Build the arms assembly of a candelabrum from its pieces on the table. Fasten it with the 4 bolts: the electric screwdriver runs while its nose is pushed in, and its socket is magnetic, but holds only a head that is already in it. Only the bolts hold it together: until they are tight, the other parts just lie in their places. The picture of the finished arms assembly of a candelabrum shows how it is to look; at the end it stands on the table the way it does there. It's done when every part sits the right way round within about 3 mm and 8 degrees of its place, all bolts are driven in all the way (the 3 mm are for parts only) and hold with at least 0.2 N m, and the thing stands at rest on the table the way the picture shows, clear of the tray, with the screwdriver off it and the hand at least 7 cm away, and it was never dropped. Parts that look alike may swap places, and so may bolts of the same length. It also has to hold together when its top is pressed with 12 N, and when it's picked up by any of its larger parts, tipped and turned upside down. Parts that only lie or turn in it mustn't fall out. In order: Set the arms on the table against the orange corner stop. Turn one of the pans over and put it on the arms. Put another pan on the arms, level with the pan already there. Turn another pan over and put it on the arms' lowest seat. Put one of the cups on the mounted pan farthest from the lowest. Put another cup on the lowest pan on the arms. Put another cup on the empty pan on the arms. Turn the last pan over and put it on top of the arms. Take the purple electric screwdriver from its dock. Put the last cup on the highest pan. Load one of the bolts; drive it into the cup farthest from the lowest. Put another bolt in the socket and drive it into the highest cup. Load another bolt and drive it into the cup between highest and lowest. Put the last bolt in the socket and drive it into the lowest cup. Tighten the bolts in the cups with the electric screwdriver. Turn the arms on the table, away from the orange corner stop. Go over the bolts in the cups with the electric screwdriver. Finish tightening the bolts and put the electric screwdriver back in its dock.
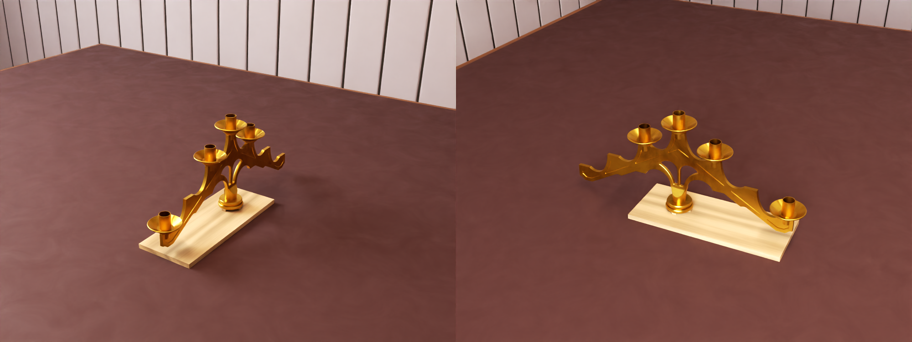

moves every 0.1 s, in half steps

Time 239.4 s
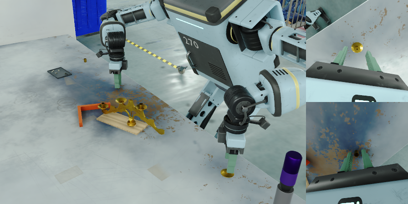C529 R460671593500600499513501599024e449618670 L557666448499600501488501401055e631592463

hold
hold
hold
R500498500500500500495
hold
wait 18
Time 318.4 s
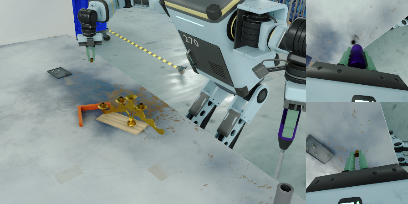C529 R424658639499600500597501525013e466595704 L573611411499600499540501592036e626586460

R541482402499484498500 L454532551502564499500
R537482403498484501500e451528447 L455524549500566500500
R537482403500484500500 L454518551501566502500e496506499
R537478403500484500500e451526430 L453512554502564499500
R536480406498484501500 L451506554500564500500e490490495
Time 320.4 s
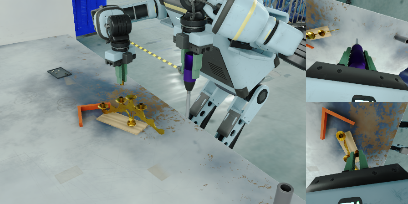C529 R471638533500600500564500577013e448598606 L525600467500600501555501416036e595575454

R538484411498484501500 L491488511
R536486418500486500500
R526490439498490501500
R515494463498494501500
R505498484
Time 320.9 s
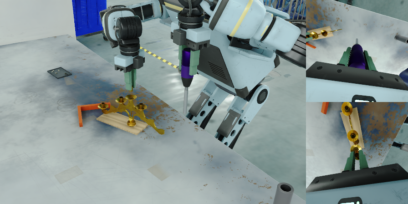C529 R479635515500600500556500583013e460594588 L524598468500600501555501416036e593574454

hold
hold
hold
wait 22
R500502500
R500508500
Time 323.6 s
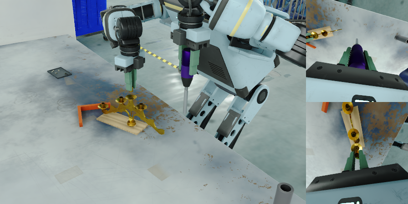C529 R479635514500600499555501583013e460594588 L524598468500600501555501416036e593574454

R498518501
R498526501
R498528501
R497522499
R500516500
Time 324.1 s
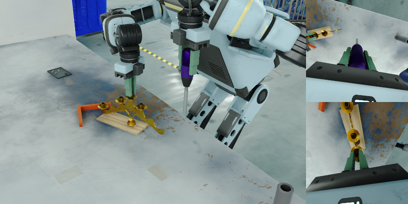C529 R479641514500600499555501583013e460598588 L524598468500600501555501416036e593574454

R500510500
R500506500
hold
hold
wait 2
Re507536496
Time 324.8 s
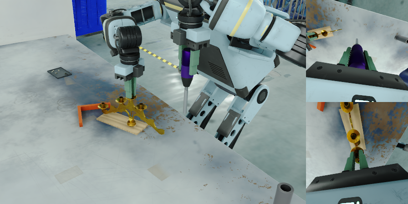C529 R479642514500600499555501583013e460598588 L524598468500600501555501416036e593574454

Le504494501
hold
hold
R501502502
hold
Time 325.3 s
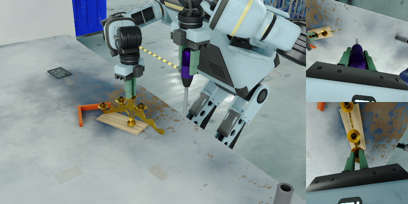C529 R479642514500600499555501583013e461602588 L524598468500600501555501416036e594573454

hold
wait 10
R501500502502498499514
R501500502502498499509
R500500500500500500500
hold
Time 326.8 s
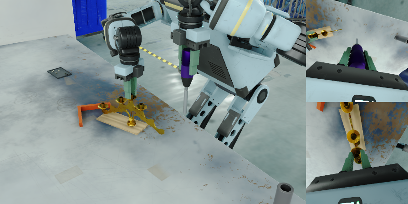C529 R479643514500600500555500584022e461602588 L524598468500600501555501416036e593573454

R500500500
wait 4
Re508520497
hold
hold
hold
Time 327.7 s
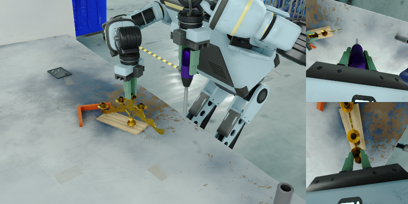C529 R479643514500600500555500584022e462605588 L524598468500600501555501416036e594573454

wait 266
L501498502
R500492500 L494498513503506503500
R500482500e496480499 L484498527507514508500
R493474511500502500500e484466509 L470502548513526515500
R482472523500504500500e474462523 L455504568520538521500
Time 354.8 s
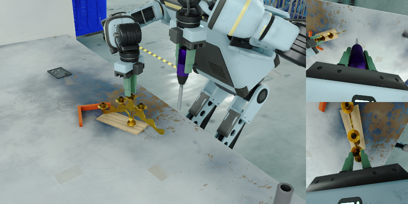C529 R478639515500600500555500583022e460601588 L520599474494600507545509411036e592574454

R464484544500506500500e462472544 L446502583522546528500
R449500563500508500487 L441502594522548533500
R442510578500512500500 L440500598519550538500
R440516585500512500500e455514587 L441498602518550540500
R438520586502512499500 L441496602516548543500e473518501
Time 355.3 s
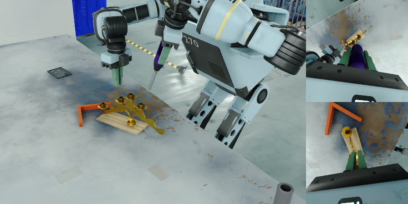C529 R466639530499600499562501579008e448600606 L506600495474592529501531405036e585579454

R440522585502512499500e469514590 L440496598515546546500
R441520587500512500500 L444494590511542547500e466526501
R440512585500512500500e483502594 L448490578509536546500
R441524587501512497500 L465502558506526532500e473532503
R439514582500512500500 L479492539505516522500
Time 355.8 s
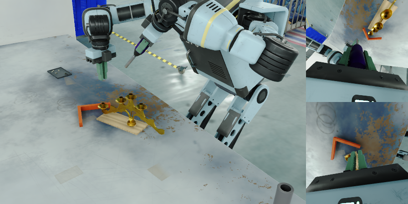C529 R447643555499600499571501570008e441602631 L490599520455572552451529418036e577584454

R442528585502512499500 L492504520503508509500
R441522581500512500500
R440520579500510500500
R442524580502510499500
R440522579500512500500
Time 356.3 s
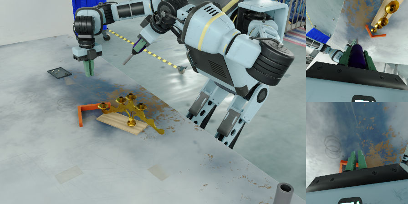C529 R430651577500600500578500562008e442604653 L488599522454570555447528420036e575586454

R439520582500512500500
R439518582501512502500 L500498500501500502500
R437520582501512502500
R437518582500512500500e513492551
R437518582500512500500 Le500498500
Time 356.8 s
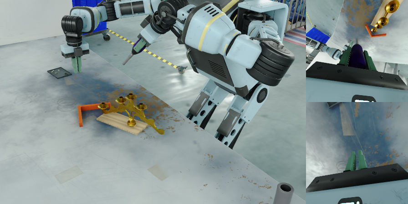C529 R413656599500600499585501553008e446604670 L488599522453569555447527420036e576586454

R438518586500512500500
R438518586500512500500
R440522585500512500500
R438520586501512502500
R438520586501512502500
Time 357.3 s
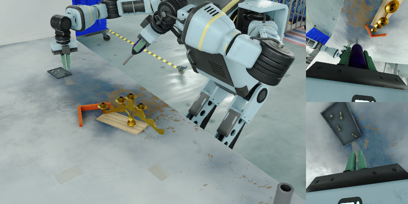C529 R397661621500600499590500544008e449603678 L488599522453569555447527420036e576586454

R439522582501512502500
R445520575502510499500
R454516566500510500500
R466510549501508502500
R479506532501504502500
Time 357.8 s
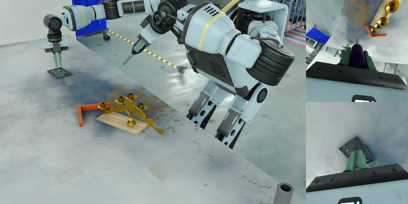C529 R381666641500600499594500534008e449604678 L488599522453569555447528420036e576586454

R491504516
R497502505
hold
hold
hold
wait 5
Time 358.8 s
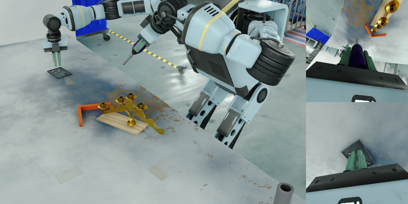C529 R379667644499600500594501533008e449604678 L488599522453569555447528420036e576586454

R500504500500502500500
R500510500
R500518500500502500500
R500524500500502500500
R502522499500502500500
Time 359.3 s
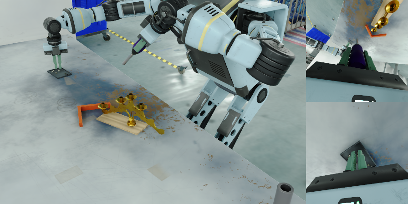C529 R379671644500600500595501532008e449606677 L488599522453569555447528420036e576586454

R502518499
R500512500
R500508500
R500504500
R500502500500500500491
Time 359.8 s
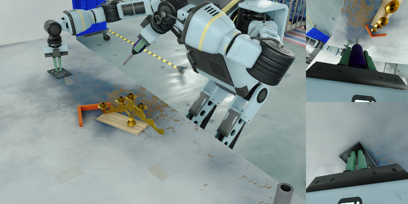C529 R380673644499600500595501531008e449607676 L488599522453569555447527420036e576586454

hold
hold
hold
hold
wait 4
Re509548491
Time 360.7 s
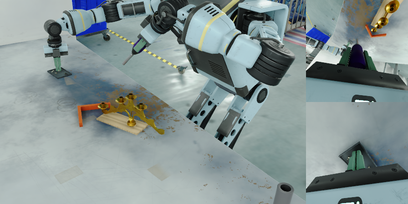C529 R379673643499600500595501531002e449607676 L488599522453569555447527420036e576586454

hold
hold
hold
hold
R501502502
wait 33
R501498502
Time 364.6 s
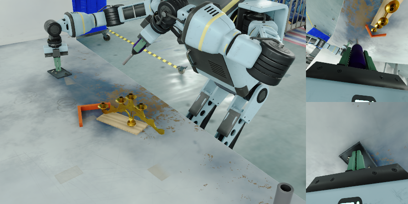C529 R380673643499600499595501531002e450613675 L488599522453569555447528420036e576586454

R503490501
R506476494
R513466481497498499500
R529464461494496496500
R546466441491494492500
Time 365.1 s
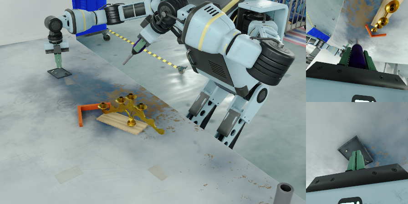C529 R383667639501600498595500533002e451611678 L488599522453569555447528420036e576586454

R561472429491492491500
R571478422489490491500
R574476418488490489500
R572472419488490489500e499500498
R569468416486490490500
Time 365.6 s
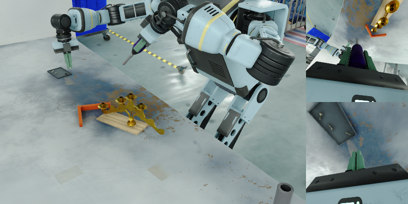C529 R402659619510599489591496541002e452612679 L488599522453569555447528420036e576586454

R566466415487492492500
R568470418487492492500
R570474424487490492500
R571476423486490490500
R568472420487492492500
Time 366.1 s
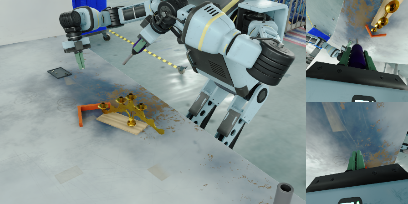C529 R421652597519596478587494549002e450615674 L488599522453569555447528420036e576586454

R568468418487492492500e489508466
R568466418485490492500
R570470420485490492500
R569476422485492494500
R568476420485492494500
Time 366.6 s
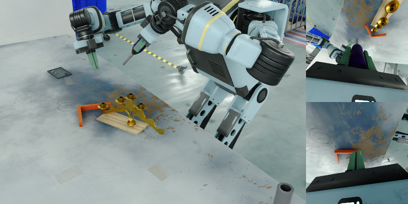C529 R441644575527591468582496557002e448619663 L488599522453569555447527420036e576586454

R568472420487492494500
R568470420487492492500
R566468419485492492500
R565470422485492494500
R563476429486494496500
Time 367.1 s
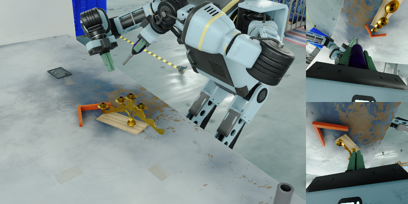C529 R458636556535585460578498563002e447623645 L488599522453569555447528420036e576586454

R549482444489496497500e500502456
R530484463493496498500
R513490483
R504498494
hold
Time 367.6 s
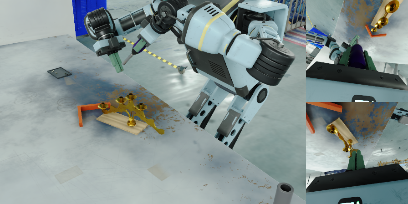C529 R468632545538581456575500566002e447623638 L488599522453569555447528420036e576586454

R500500500
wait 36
R500498500
R500492500
R502484499
R504478499
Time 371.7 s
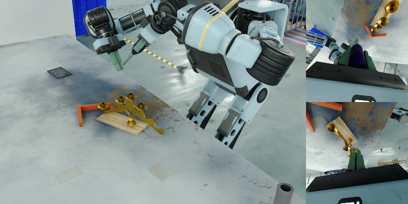C529 R468631545538581456575500566002e447622637 L488599522453569555447528420036e576586454

R505476496
R506478494
R506486494
R503490497
R501494497
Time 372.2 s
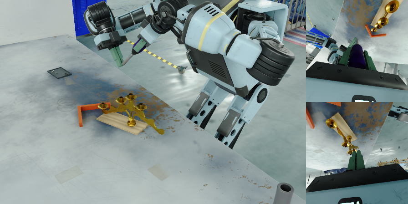C529 R469626544538581456575500566002e446620634 L488599522453569555447528420036e576586454

hold
hold
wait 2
Re505512496
hold
hold
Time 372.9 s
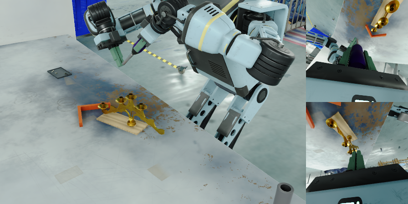C529 R469626543538581456575500566002e447621633 L488599522453569555447528420036e576586454

hold
R502498499
R503496497 L500498500499502503500
R505496496 L500498500496506506500
L500500500492512509500
L501500502488518515500
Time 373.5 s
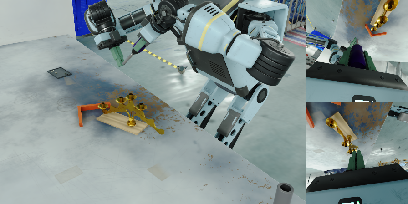C529 R470625543538581456575500566002e447621633 L488599522453570555442523422036e576586454

R501498497497500499500 L501500502485522520500
L501500502484524520500
L499500503484526520500
L499502503484526520500
L499502503487522517500
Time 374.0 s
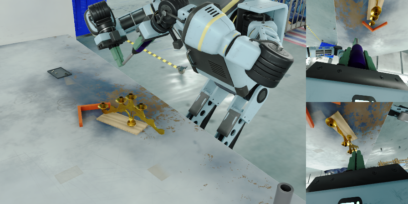C529 R470625543538581456575500566002e447621633 L488599522453570554426502433036e575587454

L501500502489516512500
L501500502492510509500
hold
R502498499 L498500501501502502500
L498500501
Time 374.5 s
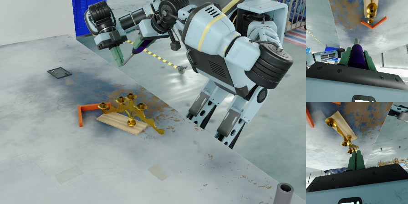C529 R470625543538581456575500566002e447621633 L488599522453570554419491442036e575588454

hold
hold
hold
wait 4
L499500503497504503500
L499500503494508508500
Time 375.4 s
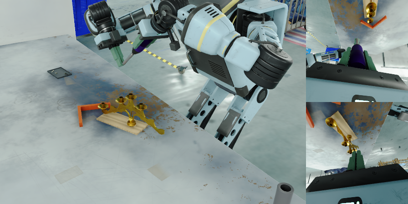C529 R470625543538581456575500566002e447621633 L488599522453570554418489443036e575588454

L499500503490516514500
L500500500487522517500
L498500501485524520500
R502496499 L499502503484524520500
L499500503484524520500
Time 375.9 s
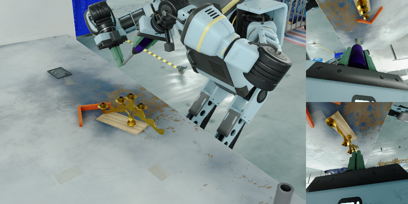C529 R470625543538581456575500566002e447621633 L488599522453570554412468465036e574590454

L499500503484524520500
L499502503484524520500
L499502503484524520500
L498502501487520517500
L498502501489514512500
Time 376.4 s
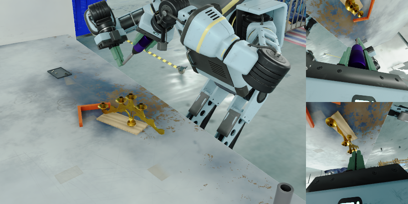C529 R470625543538581456576500566002e447621633 L488599522453569554414450489036e574591455

L499500503494508506500
hold
L500500500
hold
hold
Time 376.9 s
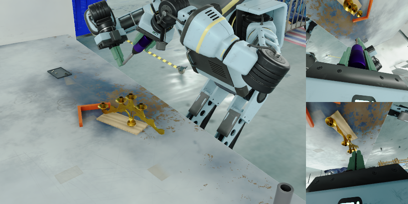C529 R470625543538581456575500566002e447621633 L488599522453570554415449492036e574591455

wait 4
R502500499500500500514
R502500499500500500509
R500500500
hold
R498500501
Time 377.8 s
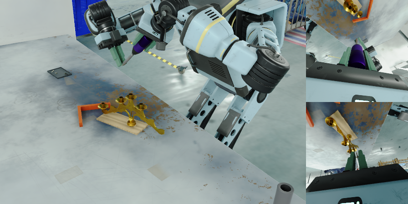C529 R470625543538581456575500566011e447621633 L488599522453570554414449492036e574591455

R492494509
R486486515
R483482518
R483484518
R489492512
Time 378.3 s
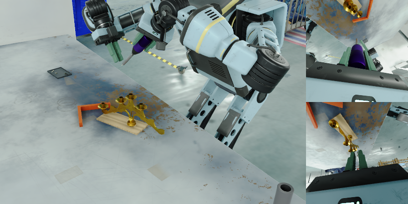C529 R466621546538581455575500566011e446619635 L488599522453570554415449492036e574591455

hold
R500500500
hold
hold
hold
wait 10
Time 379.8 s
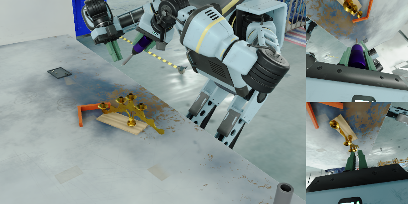C529 R466621547538581456575500566011e446619636 L488599522453570554415449492036e574591455

hold
hold
hold
hold
hold
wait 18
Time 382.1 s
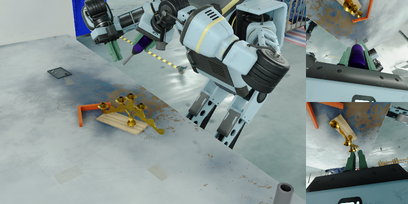C529 R466621547538581456575500566011e446619636 L488599522453570554415449492036e574591455

hold
hold
hold
hold
hold
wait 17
